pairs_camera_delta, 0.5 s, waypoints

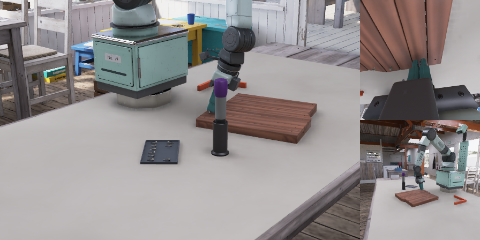R 101 -40 1652, -31 86 41, -41 28 -87, 6. Camera 583, -1 -94 -34

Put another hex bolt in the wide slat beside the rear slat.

position x=+1 y=+4 z=+1 rotation rx=+0.0 ry=+0.1 rz=+0.0 grip=-6
